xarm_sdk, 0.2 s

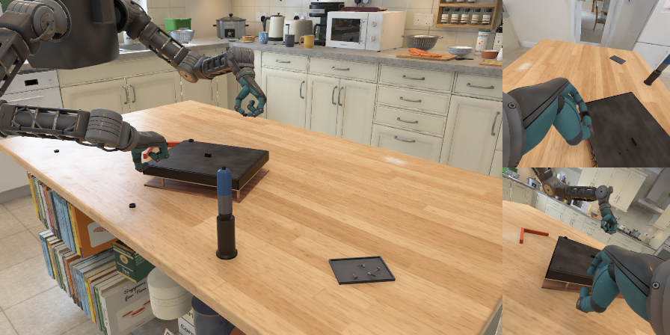R 425 -339 101, -4 34 -94, 44 85 29, 16, tips 17 25 106, 17 69 108, 6 43 74, -10 40 66. L 607 -55 170, -25 -56 -79, -97 18 18, 4, tips 17 -33 107, 18 -58 108, 7 -45 65, -10 -42 58. Base. Camera 950 -1284 521, -24 89 -38, 97 25 -1
right.set_servo_cartesian([424.6, -339.4, 101.0, 162.7, -10.9, 155.8])
right.set_gripper_position(140)
right.move_thumb(17.2, 25.3, 106.3)
right.move_index(17.3, 68.8, 107.6)
right.move_middle(6.4, 43.5, 74.3)
right.move_ring(-9.8, 40.2, 66.0)
left.set_servo_cartesian([607.3, -54.6, 170.3, 167.5, -35.6, -93.2])
left.set_gripper_position(36)
left.move_thumb(17.4, -32.5, 107.0)
left.move_index(18.3, -58.4, 107.6)
left.move_middle(6.6, -44.7, 64.9)
left.move_ring(-10.0, -42.4, 57.5)
base.move(0.0, 0.0, 0.0)

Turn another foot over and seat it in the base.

right.set_servo_cartesian([412.5, -375.8, 77.6, 170.6, -5.4, 156.7])
right.set_gripper_position(139)
right.move_thumb(17.0, 24.7, 106.3)
right.move_index(17.3, 68.0, 107.5)
right.move_middle(6.2, 43.5, 73.7)
right.move_ring(-9.8, 40.5, 65.7)
left.set_servo_cartesian([620.3, -60.5, 159.4, 172.8, -28.4, -101.0])
left.set_gripper_position(0)
left.move_thumb(17.2, -35.8, 104.4)
left.move_index(19.0, -54.5, 105.5)
left.move_middle(6.6, -44.8, 64.9)
left.move_ring(-9.9, -42.4, 57.4)
